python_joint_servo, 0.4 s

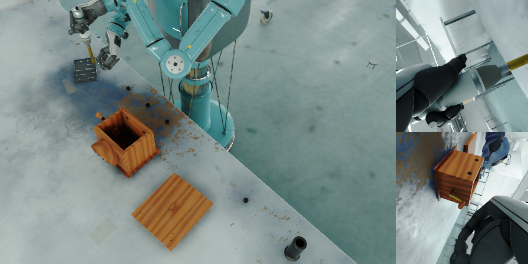R joints 27 39 -66 128 -16 -53 -11, 432 -74 163, 85 -16 -51, 20 98 2, 0, tips 18 40 106, 19 53 107, 7 44 68. L joints 55 4 -59 120 -18 -99 -22, 511 20 391, 78 51 -37, -57 81 -8, 0, tips 64 -97 78, 21 -30 75, 5 -29 62. Torso joints 346. Base. Camera 800 882 1042, -40 -43 -80, -74 67 1
right.servo_j([0.478, 0.676, -1.153, 2.238, -0.285, -0.931, -0.201])
right.gripper.move(0.000)
right.move_thumb(0.018, 0.040, 0.106)
right.move_index(0.019, 0.053, 0.107)
right.move_middle(0.007, 0.044, 0.068)
left.servo_j([0.966, 0.062, -1.024, 2.099, -0.310, -1.721, -0.375])
left.gripper.move(0.000)
left.move_thumb(0.064, -0.097, 0.078)
left.move_index(0.021, -0.030, 0.075)
left.move_middle(0.005, -0.029, 0.062)
torso.move(0.346)
base.move(0.000, 0.000, 0.000)

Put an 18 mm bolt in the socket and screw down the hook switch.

right.servo_j([0.393, 0.690, -1.156, 2.265, -0.626, -0.860, -0.206])
right.move_thumb(0.018, 0.041, 0.105)
right.move_index(0.019, 0.051, 0.106)
left.servo_j([1.030, -0.026, -1.118, 2.014, -0.324, -1.770, -0.293])
left.move_thumb(0.064, -0.096, 0.079)
left.move_index(0.022, -0.031, 0.067)
left.move_middle(0.005, -0.034, 0.058)
